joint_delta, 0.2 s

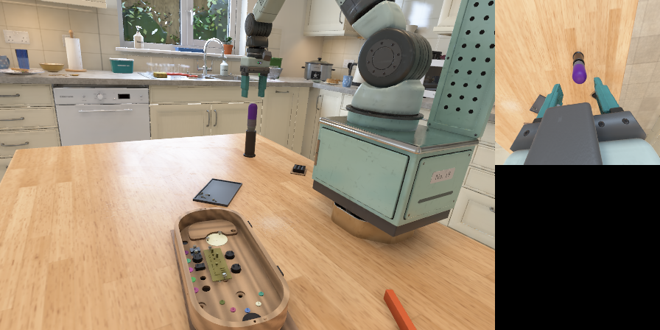R joints 76 37 -13 96 10 48 -8, 46 -539 237, 0 0 -100, -100 -8 0, 62. Camera 606 414 370, -47 -81 -35, -87 48 7

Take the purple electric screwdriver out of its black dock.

R503506501501502493497500
